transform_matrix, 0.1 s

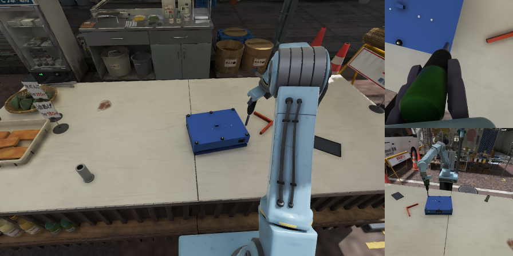R 673 -140 278, 28 18 -94, 56 -83 1, 30. Base. Camera 21 180 784, 69 -4 -72, -6 -100 0
matrix: 0.776 0.565 0.282 0.673 0.534 -0.825 0.183 -0.140 0.336 0.008 -0.942 0.278; gripper: 0.030
base: 0.000 0.000 0.000

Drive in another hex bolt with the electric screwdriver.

matrix: 0.691 0.681 0.243 0.634 0.643 -0.733 0.223 -0.146 0.330 0.002 -0.944 0.277; gripper: 0.000
